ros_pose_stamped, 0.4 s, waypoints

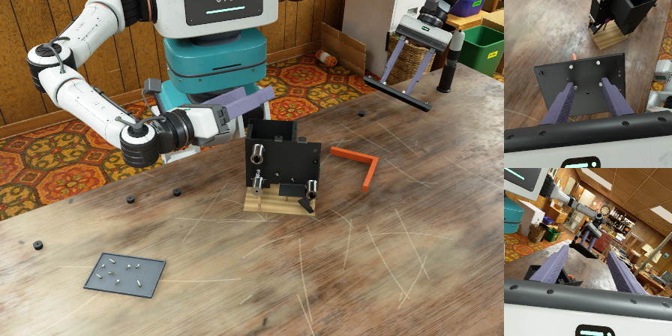R 490 -62 335, -34 94 0, 86 32 40, 80. L 386 373 209, 22 -55 -80, -75 -62 22, 57. Base. Camera 1245 -359 798, -73 28 -63, 37 93 -1
right_pose: {position: {x: 0.4904, y: -0.0618, z: 0.3351}, orientation: {x: -0.278, y: -0.650, z: -0.515, w: 0.485}}
right_gripper: {position: 0.0801}
left_pose: {position: {x: 0.3865, y: 0.3734, z: 0.2093}, orientation: {x: 0.874, y: -0.373, z: 0.220, w: 0.222}}
left_gripper: {position: 0.0575}
base: {forward: 0.0000, left: 0.0000, turn_left: 0.000}

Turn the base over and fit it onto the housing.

right_pose: {position: {x: 0.4905, y: -0.0620, z: 0.3356}, orientation: {x: -0.278, y: -0.650, z: -0.515, w: 0.485}}
left_pose: {position: {x: 0.3832, y: 0.2883, z: 0.2585}, orientation: {x: 0.802, y: -0.432, z: 0.313, w: 0.268}}
left_gripper: {position: 0.0474}
base: {forward: -0.0002, left: 0.0000, turn_left: 0.000}
